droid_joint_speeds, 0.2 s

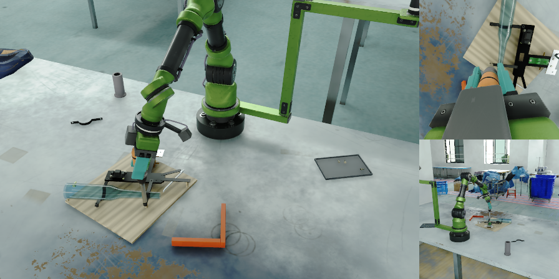R joints -8 22 -6 98 -32 60 50, 462 -31 155, 17 -25 -95, -81 -58 1, 35. Camera 1054 430 787, -73 -33 -60, -41 91 0

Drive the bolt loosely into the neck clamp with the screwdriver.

[0.00, 0.01, 0.00, 0.01, 0.00, -0.02, 0.01, 0.73]
